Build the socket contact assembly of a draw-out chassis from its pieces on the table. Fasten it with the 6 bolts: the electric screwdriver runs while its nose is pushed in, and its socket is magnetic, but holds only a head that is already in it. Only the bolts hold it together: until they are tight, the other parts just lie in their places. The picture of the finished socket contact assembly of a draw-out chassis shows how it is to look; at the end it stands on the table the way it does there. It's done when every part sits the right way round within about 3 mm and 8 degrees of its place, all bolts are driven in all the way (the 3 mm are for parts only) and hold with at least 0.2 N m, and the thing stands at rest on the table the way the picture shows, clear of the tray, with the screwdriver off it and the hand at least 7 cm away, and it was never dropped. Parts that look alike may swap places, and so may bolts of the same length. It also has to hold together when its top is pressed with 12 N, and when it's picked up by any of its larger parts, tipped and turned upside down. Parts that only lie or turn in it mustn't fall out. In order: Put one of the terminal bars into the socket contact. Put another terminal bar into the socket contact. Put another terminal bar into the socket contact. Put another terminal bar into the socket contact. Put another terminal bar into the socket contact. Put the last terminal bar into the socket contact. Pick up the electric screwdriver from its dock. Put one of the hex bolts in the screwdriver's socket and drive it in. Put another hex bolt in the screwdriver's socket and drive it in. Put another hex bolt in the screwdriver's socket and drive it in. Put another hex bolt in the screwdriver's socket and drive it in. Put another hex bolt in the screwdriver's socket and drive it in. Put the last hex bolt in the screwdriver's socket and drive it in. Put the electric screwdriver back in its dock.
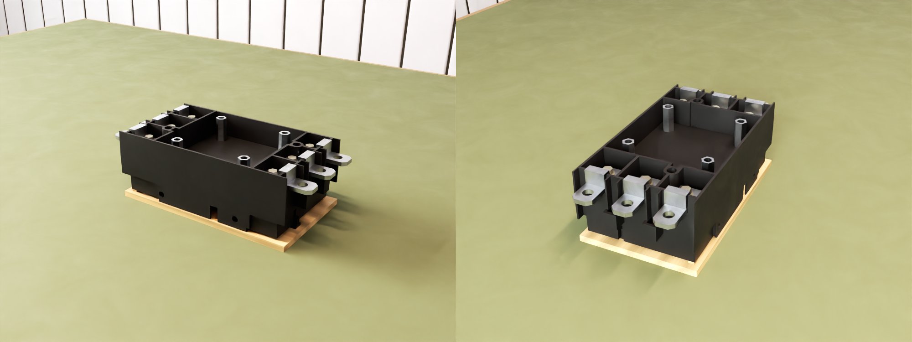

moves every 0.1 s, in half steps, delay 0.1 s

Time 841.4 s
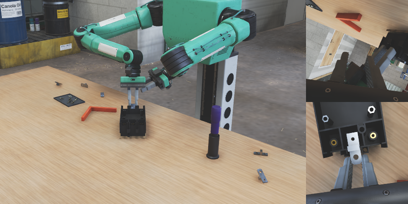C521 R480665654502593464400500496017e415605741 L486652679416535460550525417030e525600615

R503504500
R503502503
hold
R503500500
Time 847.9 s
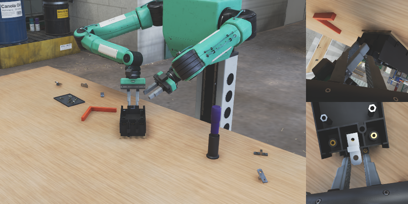C521 R480666654502593464400500496023e416606741 L496656665424548455561526425030e535600604

L551516435520472481500
L550516439522472482500e578496448
L547514442522470485500
R501486504 L548512446521468488500
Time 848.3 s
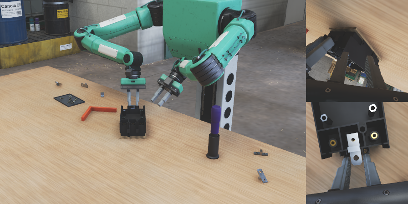C521 R480666654502593464400500496023e416606741 L506660651442564451578527443030e552601592

R501470510499500501494 L551512446522468488500
R495454524500504500500 L554512446523468489500
R485448542502512496500 L555508450523468489500
R473458556503520492500 L553506452521468491500e590486472
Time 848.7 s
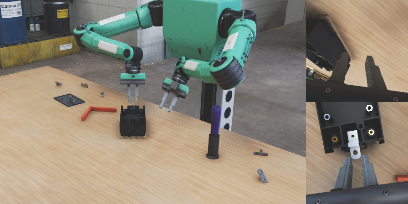C521 R479659657501593464400501498017e415603742 L516663640459577451591527468030e569601584

R466478557506530489500 L549506453521466493500
R463494557507534487500 L549506453520466495500
R466500557507536487500 L552506453520466495500
R463500560507536487500 L555504453521466496500
